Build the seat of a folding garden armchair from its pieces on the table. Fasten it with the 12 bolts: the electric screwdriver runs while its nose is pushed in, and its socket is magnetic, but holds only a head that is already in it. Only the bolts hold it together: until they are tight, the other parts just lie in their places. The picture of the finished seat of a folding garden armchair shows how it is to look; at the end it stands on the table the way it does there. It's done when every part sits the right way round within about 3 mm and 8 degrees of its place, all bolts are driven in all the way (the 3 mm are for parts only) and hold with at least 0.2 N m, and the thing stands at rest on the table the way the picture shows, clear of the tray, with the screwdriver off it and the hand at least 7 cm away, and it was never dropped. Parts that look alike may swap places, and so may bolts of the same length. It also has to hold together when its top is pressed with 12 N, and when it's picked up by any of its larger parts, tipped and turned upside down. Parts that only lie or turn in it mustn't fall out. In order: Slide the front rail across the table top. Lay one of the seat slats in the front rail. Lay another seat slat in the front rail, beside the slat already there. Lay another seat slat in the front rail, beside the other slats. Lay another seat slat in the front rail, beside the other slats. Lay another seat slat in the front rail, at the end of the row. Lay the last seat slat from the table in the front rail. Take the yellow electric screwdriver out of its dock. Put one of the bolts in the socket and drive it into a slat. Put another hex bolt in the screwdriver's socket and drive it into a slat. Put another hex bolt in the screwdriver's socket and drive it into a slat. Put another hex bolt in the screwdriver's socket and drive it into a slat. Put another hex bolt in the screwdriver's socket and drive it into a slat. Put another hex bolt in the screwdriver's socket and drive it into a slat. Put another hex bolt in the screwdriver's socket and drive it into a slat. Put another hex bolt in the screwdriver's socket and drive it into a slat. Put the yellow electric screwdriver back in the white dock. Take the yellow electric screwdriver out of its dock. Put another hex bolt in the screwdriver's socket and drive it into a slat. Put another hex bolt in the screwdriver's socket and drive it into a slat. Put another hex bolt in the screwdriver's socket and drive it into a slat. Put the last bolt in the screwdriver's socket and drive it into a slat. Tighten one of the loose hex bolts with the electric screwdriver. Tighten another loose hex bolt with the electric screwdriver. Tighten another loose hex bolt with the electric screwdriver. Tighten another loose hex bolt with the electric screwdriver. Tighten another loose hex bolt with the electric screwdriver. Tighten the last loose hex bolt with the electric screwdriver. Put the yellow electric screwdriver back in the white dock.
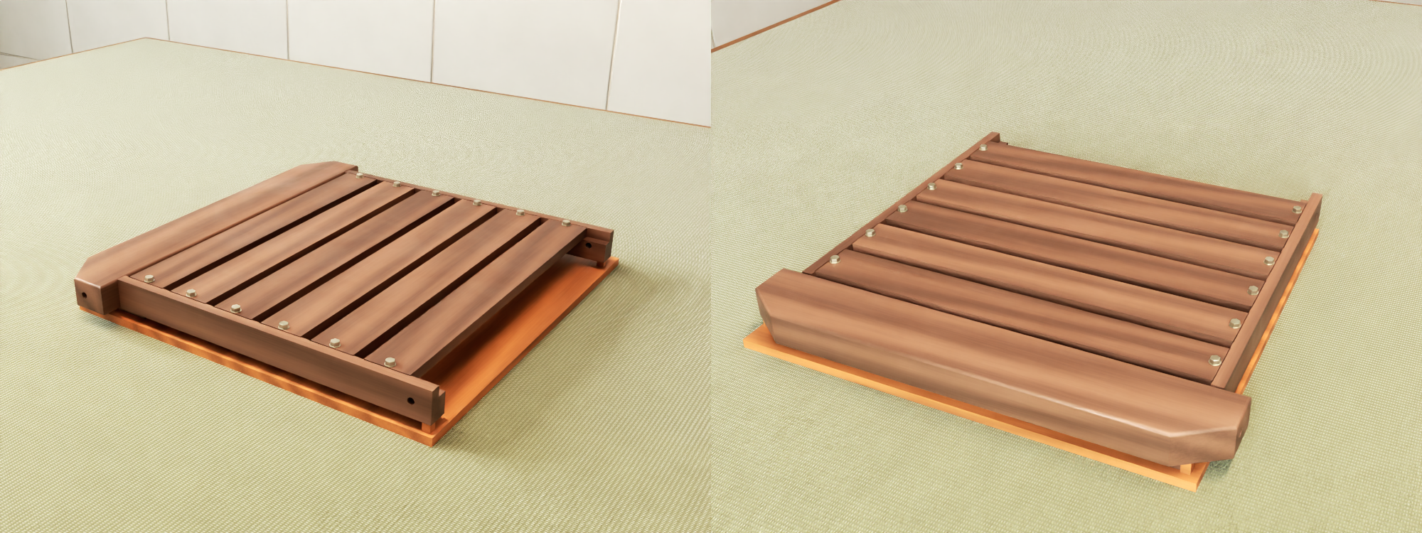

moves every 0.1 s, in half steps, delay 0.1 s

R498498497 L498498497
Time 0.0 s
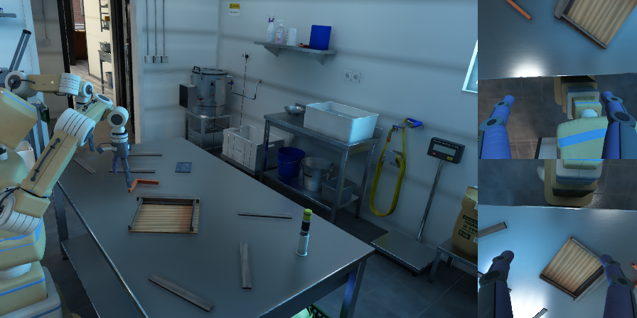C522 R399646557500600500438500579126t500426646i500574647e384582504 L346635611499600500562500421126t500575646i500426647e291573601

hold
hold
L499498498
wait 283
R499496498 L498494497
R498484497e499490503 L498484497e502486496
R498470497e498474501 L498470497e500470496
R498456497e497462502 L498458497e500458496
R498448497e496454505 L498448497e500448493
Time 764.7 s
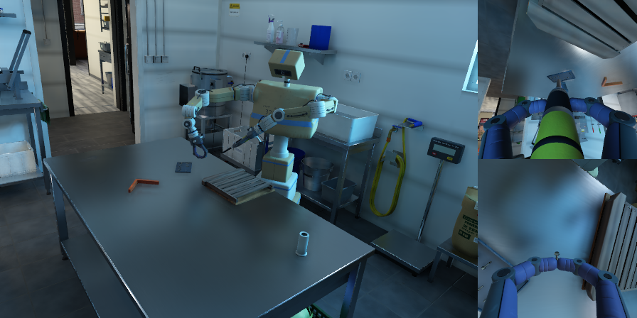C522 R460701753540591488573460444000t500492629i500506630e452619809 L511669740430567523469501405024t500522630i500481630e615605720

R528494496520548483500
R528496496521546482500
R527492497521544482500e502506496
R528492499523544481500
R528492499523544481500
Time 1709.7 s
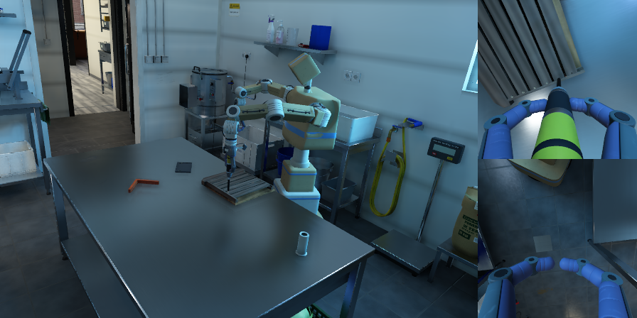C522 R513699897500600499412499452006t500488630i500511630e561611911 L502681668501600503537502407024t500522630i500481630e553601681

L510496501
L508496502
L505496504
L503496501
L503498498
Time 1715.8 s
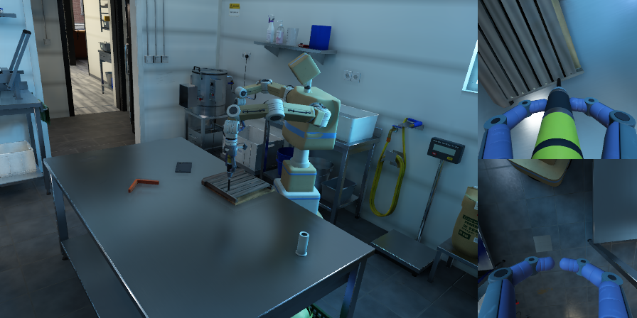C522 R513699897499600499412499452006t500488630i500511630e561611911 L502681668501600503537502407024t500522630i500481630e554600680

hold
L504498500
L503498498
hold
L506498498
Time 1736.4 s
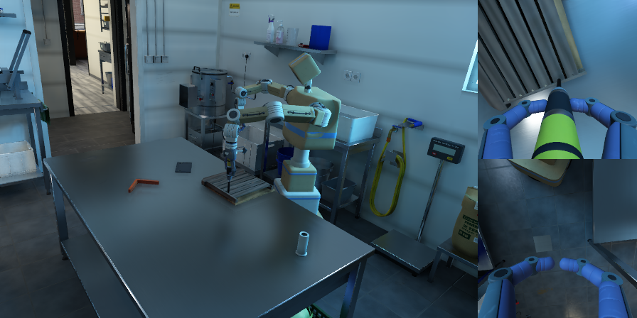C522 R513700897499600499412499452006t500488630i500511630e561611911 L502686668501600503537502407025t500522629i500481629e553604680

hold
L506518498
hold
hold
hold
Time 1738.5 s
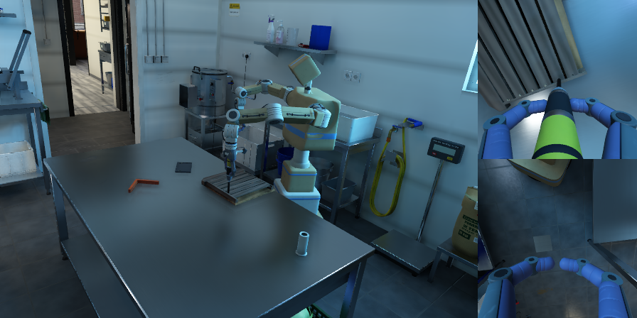C522 R513700897499600499412499452006t500488630i500511630e561612911 L502686668501600503537502407025t500522629i500481629e552606681

hold
hold
hold
hold
hold
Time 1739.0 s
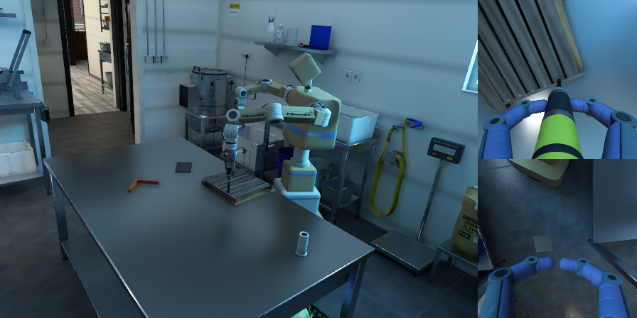C522 R513700897500600499412499452006t500488630i500511630e561611911 L502686668501600503537502407025t500522628i500481629e553606681

hold
hold
hold
hold
hold
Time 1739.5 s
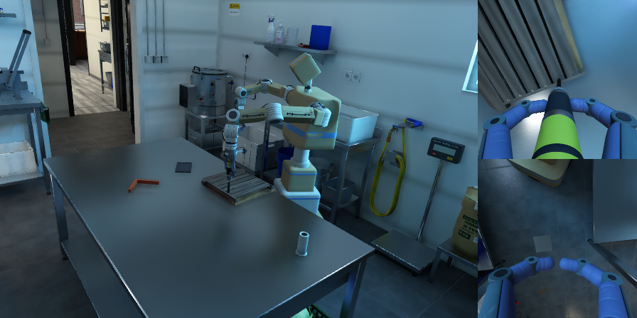C522 R513699897499600499412499452006t500488630i500511630e561611911 L502686668501600503537502407025t500522628i500481629e553606681

hold
hold
hold
hold
hold
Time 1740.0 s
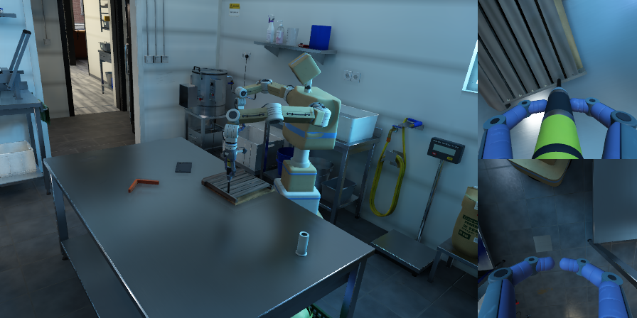C522 R513699897499600499412499452006t500488630i500511630e561611911 L502686668501600503537502407025t500522629i500481629e553606681

hold
hold
hold
hold
hold
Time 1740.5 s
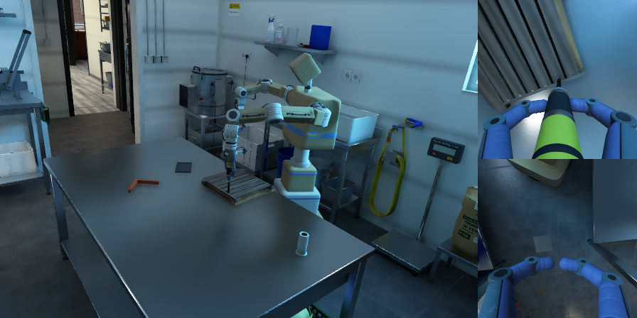C522 R513699897499600499412499452006t500488630i500511630e561611911 L502686668501600503537502407025t500522628i500481629e553606681

hold
hold
hold
hold
hold
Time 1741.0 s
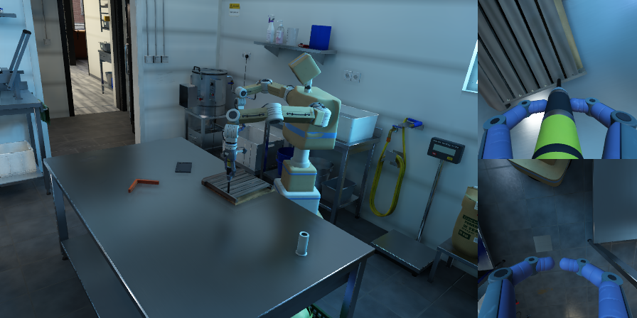C522 R513699897499600499412499452006t500488630i500511630e561611911 L502686668501600503537502407025t500522629i500481629e553606681

hold
hold
hold
hold
hold
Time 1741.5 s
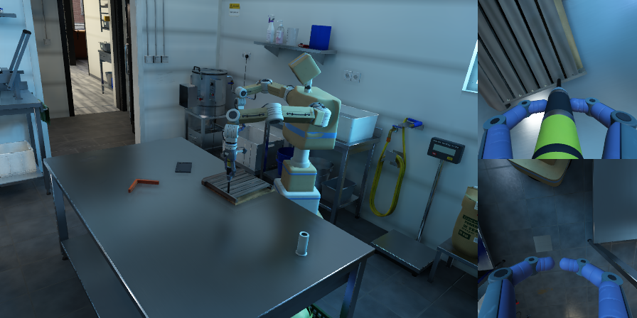C522 R513699897499600499412499452006t500488630i500511630e561611911 L502686668501600503537502407025t500522629i500481629e553606681

hold
hold
hold
hold
hold
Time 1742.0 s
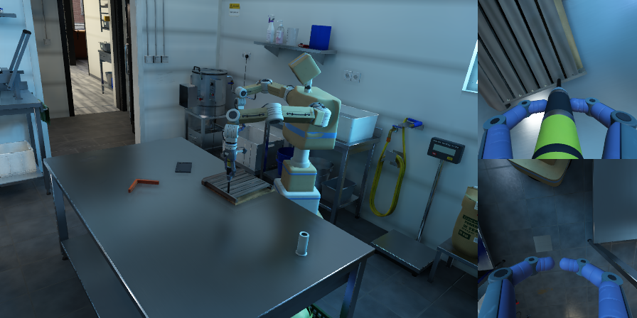C522 R513699897499600499412499452006t500488630i500511630e561611911 L502686668501600503537502407025t500522629i500481629e553606681

hold
hold
hold
L507514500502496499500
L507506500502490499500
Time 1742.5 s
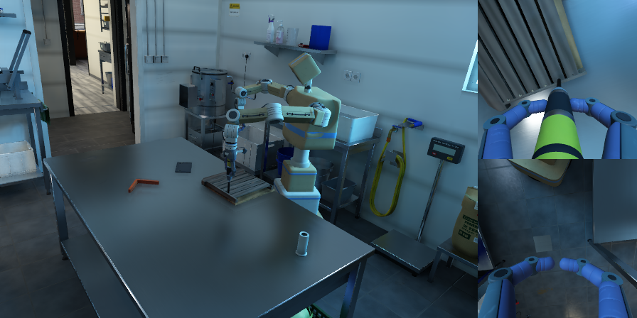C522 R513699897499600499412499452006t500488630i500511630e561611911 L502686668501600503537502407025t500522629i500481629e553606681

L504500500500490500500
L504494500500492500500t500480489
L507492500500498500500
L508496502500504500500
L507496500500500500500i500530480
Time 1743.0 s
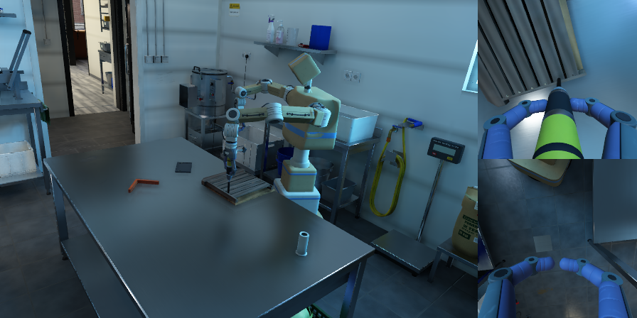C522 R513699897500600499412499452006t500488630i500511630e561611911 L502685667501600503543502410024t500522629i500481630e553605680

L507496500502492499500e500498500
Re495500496 L507494500501496502500
L507492500500506500500
L503490498
L503492501500498500500
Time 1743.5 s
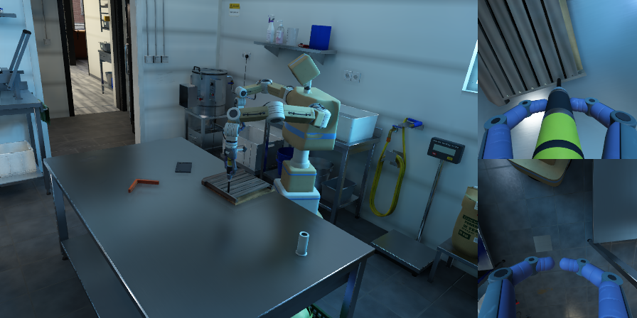C522 R512699897499600499412499452006t500488630i500511630e561611911 L502684667501600503542503410024t500522630i500481630e554603679

L501488497
L500488496
L501490497
Li500530479
hold
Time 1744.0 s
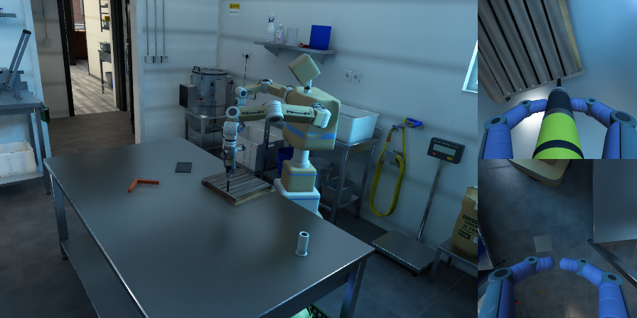C522 R513699897500600499412499452006t500488630i500511630e561611911 L501682667501600503543503410024t500522630i500481630e553603682

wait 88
Li500530478
hold
hold
hold
hold
hold
hold
hold
hold
hold
hold
hold
hold
hold
hold
hold
hold
hold
hold
hold
hold
hold
hold
hold
hold
hold
hold
hold
hold
hold
hold
hold
hold
hold
hold
hold
L508486505
L512470511
L515454516e510462494
L516444518
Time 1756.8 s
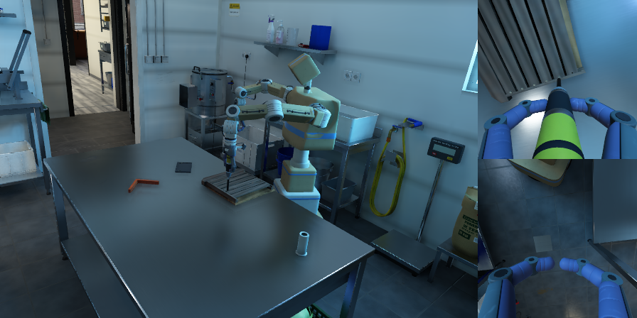C522 R513700897500600499412499452006t500488630i500511630e561611911 L501680668501600503543503410024t500522630i500481630e553601681

L515448516
L513462513e504476507
L510478508
hold
hold
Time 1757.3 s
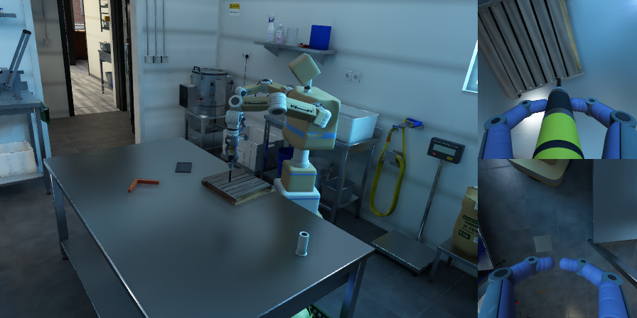C522 R513700897500600499412499452006t500488630i500511630e561611911 L503670671501600503543502410024t500522630i500481630e556592679

hold
hold
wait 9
B501498503
B506490515
L504496500 B514479532
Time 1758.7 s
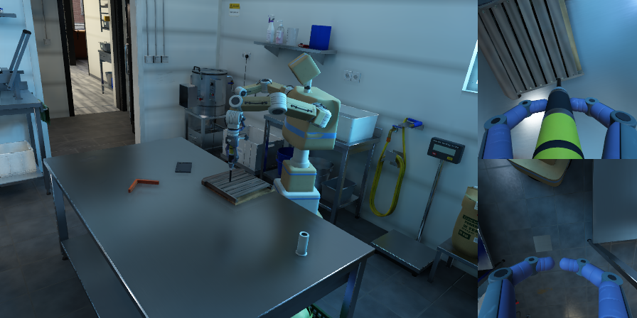C522 R512699896499600499413499451006t500488630i500511630e560611911 L504670671501600503544503410024t500522630i500481630e556592680

B522469548
B529461560
B531458566
B531457567
B528461561
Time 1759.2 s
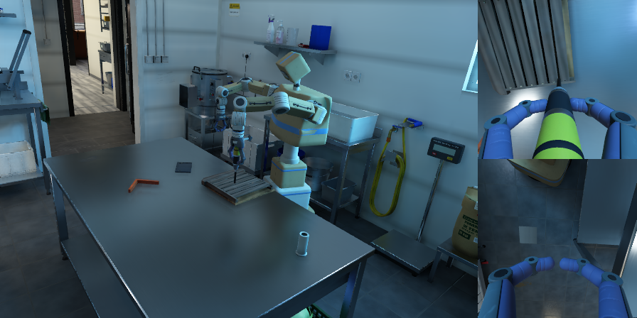C522 R474700889500600499424499435006t500488630i500511630e523611913 L510670667500600503561502421024t500522630i500481630e560592685

B523468549
B516478534
B508489518
B501496509
B498497513
